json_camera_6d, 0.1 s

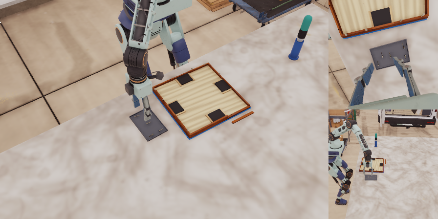R -90 0 1329, 1 63 78, 55 64 -53, 70. Base. Camera 1099, -1 -63 -78
{"arm": {"position": [-0.090, 0.000, 1.329], "rotation": [0.835, -0.435, 0.337, 0.550, 0.644, -0.532], "gripper": 0.070}, "base": [0.000, 0.000, 0.000]}

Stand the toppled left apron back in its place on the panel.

{"arm": {"position": [-0.086, -0.009, 1.319], "rotation": [0.835, -0.436, 0.336, 0.550, 0.644, -0.531], "gripper": 0.073}, "base": [0.000, 0.000, 0.000]}
